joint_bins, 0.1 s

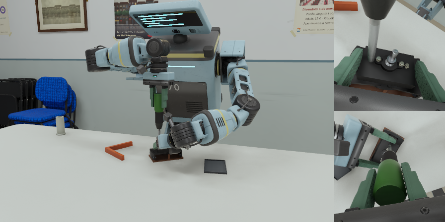R joints 122 10 -82 93 -87 98 96, 468 16 217, 1 0 -100, -22 -98 0, 37. L joints 87 17 -67 60 119 -101 78, 455 41 52, -71 -53 -46, -59 81 0, 79. Torso joints 384. Base. Camera 1408 363 397, -93 -31 -20, -32 95 0

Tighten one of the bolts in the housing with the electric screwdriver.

128 128 128 128 128 128 128 0 128 128 128 128 128 128 128 149 128 128 128 128
